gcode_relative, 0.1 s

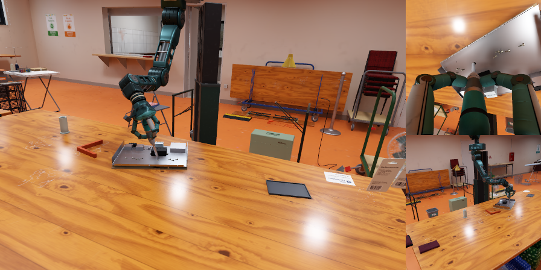R 207 471 117, -27 4 -96, 34 -93 -14, 24, tips 0 -20 136, 19 11 136, -16 9 136. Base. Camera 199 1485 494, -19 -92 -34, -98 19 5

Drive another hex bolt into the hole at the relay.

G91 G1 X2.0 Y-0.5 Z0.5 A0.0 B0.0 C0.0 S9.0
